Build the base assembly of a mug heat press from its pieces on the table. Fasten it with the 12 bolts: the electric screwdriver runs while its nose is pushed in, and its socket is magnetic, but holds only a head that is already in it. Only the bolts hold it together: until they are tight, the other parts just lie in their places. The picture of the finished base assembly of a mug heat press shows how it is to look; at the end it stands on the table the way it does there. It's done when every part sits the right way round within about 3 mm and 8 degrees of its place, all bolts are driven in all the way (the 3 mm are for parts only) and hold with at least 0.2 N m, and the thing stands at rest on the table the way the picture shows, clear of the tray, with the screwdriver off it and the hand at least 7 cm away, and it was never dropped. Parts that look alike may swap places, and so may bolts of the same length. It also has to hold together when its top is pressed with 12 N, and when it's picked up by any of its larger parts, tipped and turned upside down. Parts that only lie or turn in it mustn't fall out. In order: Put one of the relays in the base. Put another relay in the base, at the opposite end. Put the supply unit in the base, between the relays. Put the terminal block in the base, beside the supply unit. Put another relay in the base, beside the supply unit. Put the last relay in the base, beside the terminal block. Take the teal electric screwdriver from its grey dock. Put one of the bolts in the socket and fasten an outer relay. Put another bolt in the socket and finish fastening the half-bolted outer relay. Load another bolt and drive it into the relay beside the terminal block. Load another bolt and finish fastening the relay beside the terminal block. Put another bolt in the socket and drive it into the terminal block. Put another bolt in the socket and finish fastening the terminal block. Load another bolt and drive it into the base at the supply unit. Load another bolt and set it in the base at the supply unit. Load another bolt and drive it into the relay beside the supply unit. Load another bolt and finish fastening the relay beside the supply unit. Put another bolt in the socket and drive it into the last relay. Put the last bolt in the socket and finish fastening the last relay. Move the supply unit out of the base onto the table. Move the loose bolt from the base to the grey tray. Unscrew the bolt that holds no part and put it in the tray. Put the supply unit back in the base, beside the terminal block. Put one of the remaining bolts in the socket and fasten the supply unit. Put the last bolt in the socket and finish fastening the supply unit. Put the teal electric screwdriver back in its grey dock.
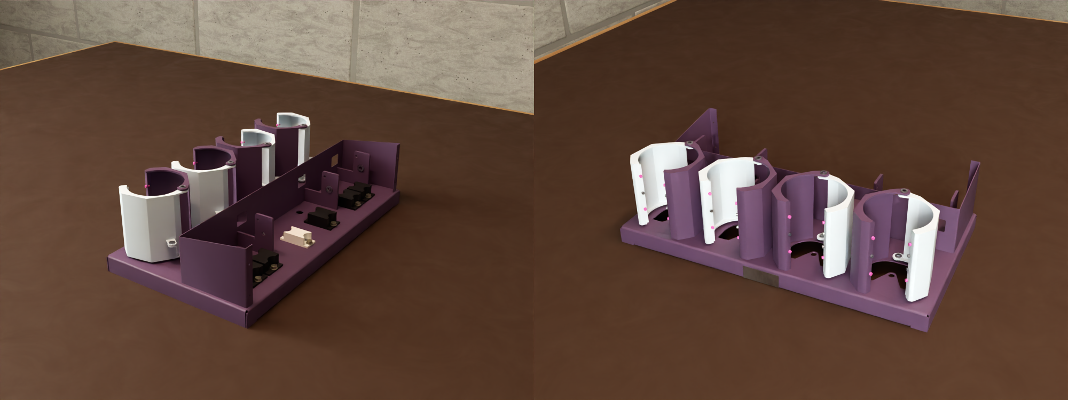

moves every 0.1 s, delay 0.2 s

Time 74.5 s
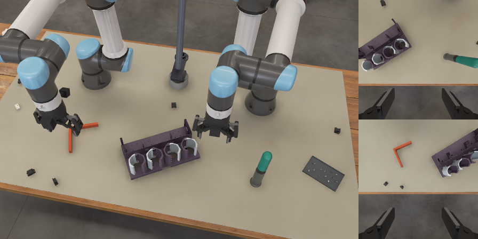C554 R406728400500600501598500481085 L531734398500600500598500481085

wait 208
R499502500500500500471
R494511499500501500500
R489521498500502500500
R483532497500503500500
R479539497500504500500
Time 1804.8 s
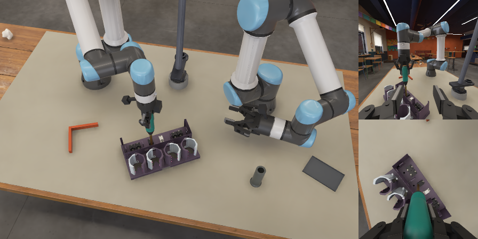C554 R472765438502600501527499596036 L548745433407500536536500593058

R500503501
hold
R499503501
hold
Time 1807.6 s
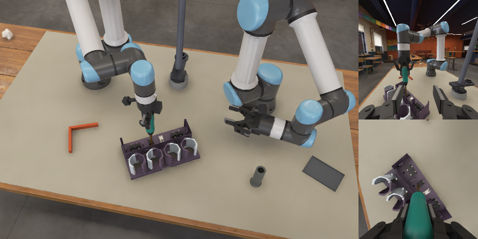C554 R472766438501600501527499596036 L548745433407500536536500593058

hold
hold
hold
hold
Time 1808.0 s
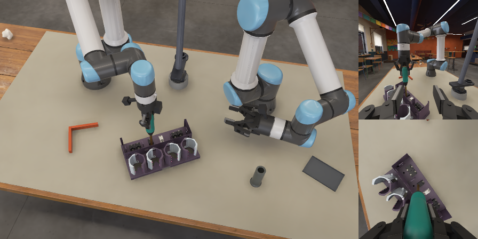C554 R472766438501600501527499596036 L548745433407500536536500593058

hold
hold
hold
hold
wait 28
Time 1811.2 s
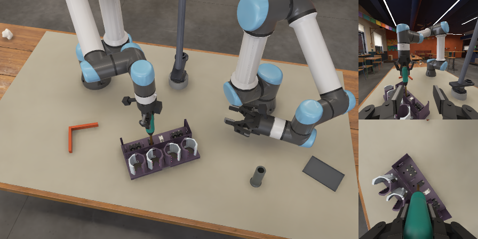C554 R472766438501600501527499596036 L548745433407500536536500593058

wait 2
R500499500
R500493500
R500483500
R500469500
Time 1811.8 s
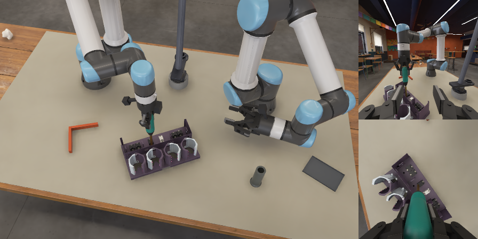C554 R472765438501600501527499596036 L548745433407500536536500593058

R502457500
R505451500
R517458500
R531473500
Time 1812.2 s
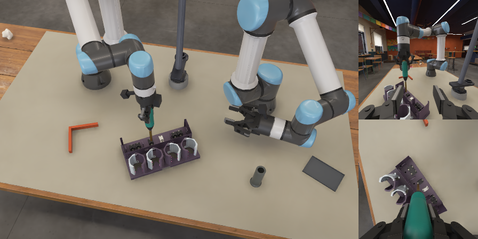C554 R472754438502600501527499596036 L548745433407500536536500593058

R541487501
R545492501
R546495501
R546496501
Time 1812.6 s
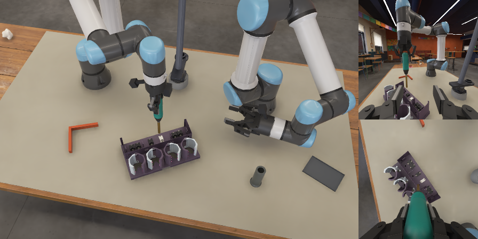C554 R484741438501600501527499596036 L548745433407500536536500593058

R546495501
R546495501
R546495501
R545495500
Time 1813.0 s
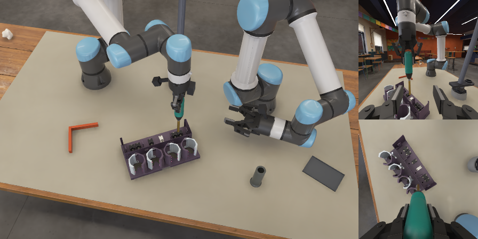C554 R504739438501600501527499596036 L548745433407501536536500593058

R542495500
R539495500
R530496500
R521497500
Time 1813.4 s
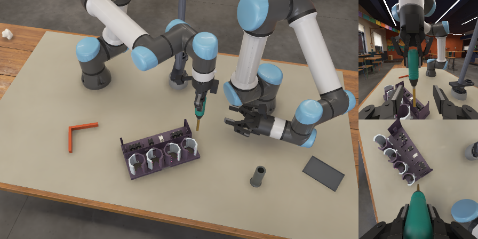C554 R524737438501600501527499596036 L548745433407501536536500593058

R511499500
hold
hold
hold
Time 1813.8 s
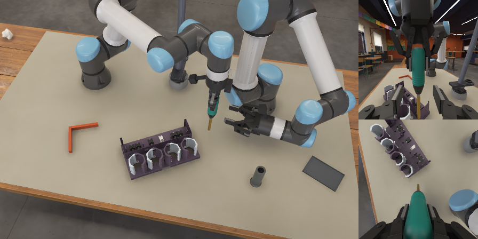C554 R533737438501600501527499596036 L548745433407500536536500593058

hold
hold
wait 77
L498500501500500500503
L492500503500500500503
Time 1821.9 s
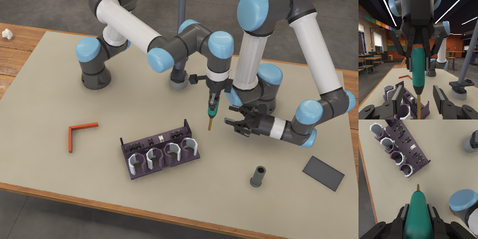C554 R533737438501600501527499596036 L548745433407500536536500593058

L485500506500500500503
L481500508500500500495
L480500509
L483501507
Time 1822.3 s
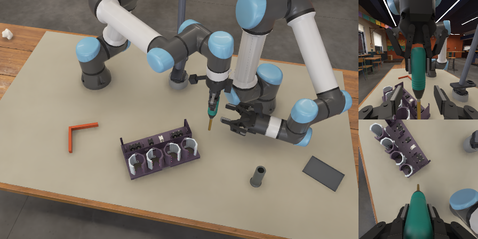C554 R533737438501600501527499596036 L543745435407500536536500593061

L486501506
L487500505
L488500504
L489500504
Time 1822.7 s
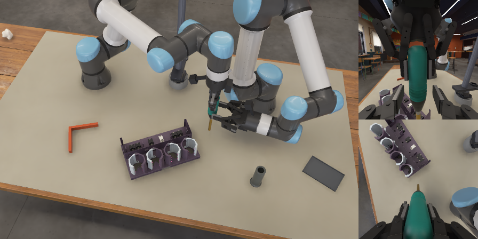C554 R533737438501600501527499596036 L536745438407500536536500593056

L491500504
L495500502
L498500501
hold
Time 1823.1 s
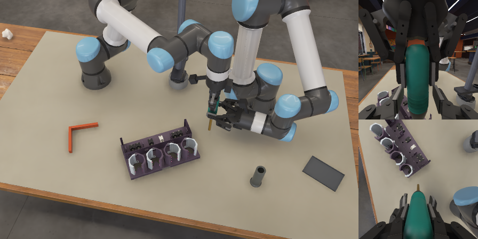C554 R533737438501600501527499596036 L531745439407500536536500593056

L500500500500500500480
hold
hold
hold
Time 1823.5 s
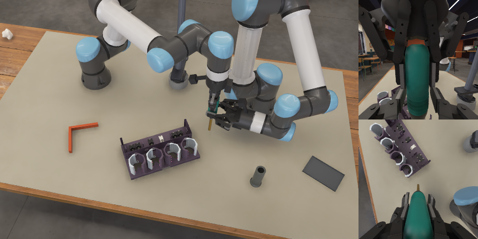C554 R533737439501600501527499596035 L531745439407500536536500593036

L500500500500500500464
hold
hold
hold
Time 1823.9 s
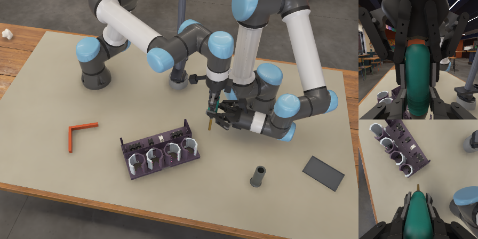C554 R533737439501600501527499596036 L531745439407500536536500593036

hold
hold
hold
hold
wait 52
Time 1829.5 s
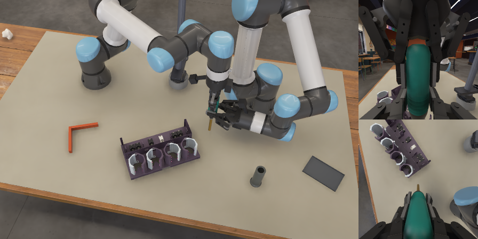C554 R533737439501600500527499596036 L531745439407500536536500593036

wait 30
R500500500500500500522
hold
hold
hold
hold
R500500500
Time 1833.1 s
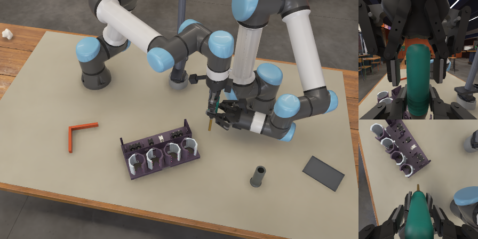C554 R533737438501600500527499596058 L531745439407500536536501593036

R500499500
R500491500
R500480500
R500470500
R499466500
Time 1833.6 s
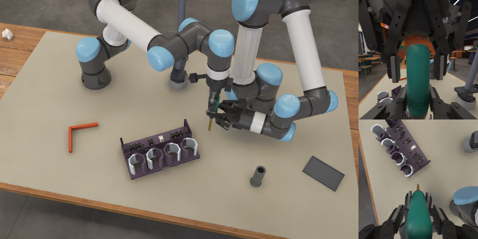C554 R533734438501600500527499596058 L531745439407500536536500593036

R495466501500501500500
R490472503500502499500
R478490507499503497500
R465510511497504496500
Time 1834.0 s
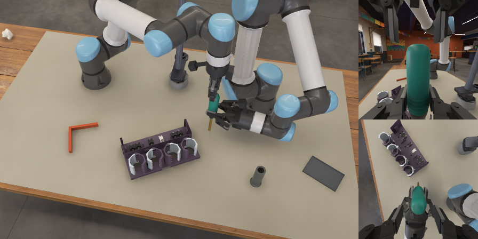C554 R532720439502600500528500596058 L531745439407500536536500593036

R456522513496506495500 L507499495500502500500
R454524514496506495500 L515499488500505500500
R455523514497506495500 L521499482500509500500
R455523515497506495500 L525499478500510500500
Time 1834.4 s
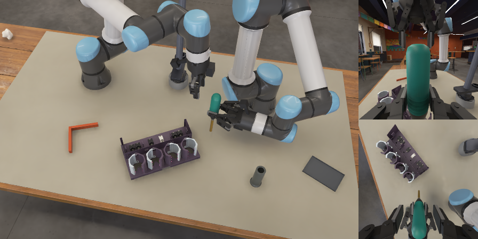C554 R517724443508600496534501594058 L534745438407500538538500593036

R456523515496506495500 L528499476500510500500
R455522514496506496500 L529498476501511501500
R456522513497506496500 L528498476501511501500
R456522513497505495500 L528498476500511501500
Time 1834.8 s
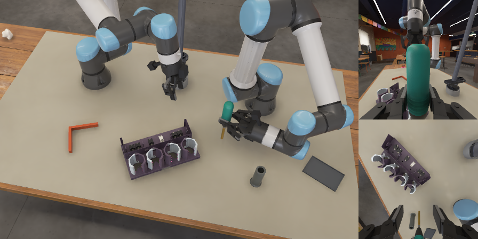C554 R497734450516598490543503590058 L545745428414501550550500586036

R456523514497505495500 L528498476500510500500
R456523514497506495500 L528498476501510500500
R457523514498506495500 L528498476501511501500
R457523514498506495500 L529499475501511501500
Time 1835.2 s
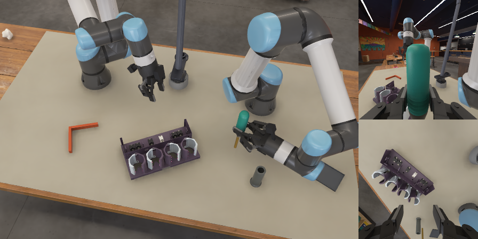C554 R478744456523596484550503586058 L557744418422501563563500578036

R457523514498506495500 L529499475500511501500
R458522513498505495500 L528499476500511501500
R462520511498505496500 L527499478501510500500
R467518510499504497500 L525499479501509500500
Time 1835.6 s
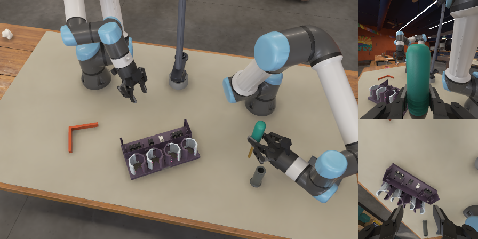C554 R459754462530593478558501582058 L570744407433501574574500567036

R476512508499503498500 L519499484501508501500
R484507505500502499500 L513499489501506501500
R492503502 L506499495
L502500498500501500500
